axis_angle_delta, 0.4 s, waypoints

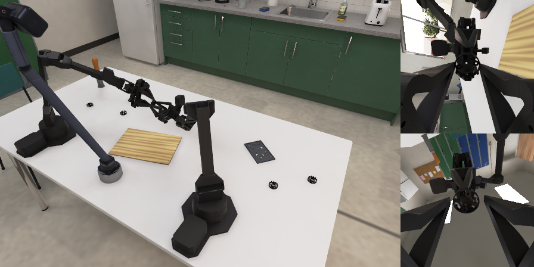R 333 -3 958, -1 97 25, -97 -7 24, 51. L 338 16 961, 0 -97 -25, -22 24 -94, 37. Camera -491 -757 1633, 68 40 -62, 52 -86 0

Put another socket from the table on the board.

right position: 8.1 -13.1 -3.9; rotation: -0.68 -0.72 0.18 22.4; gripper: 5.6
left position: -1.8 -0.3 -0.3; rotation: 0.44 0.14 -0.89 7.9; gripper: 3.3
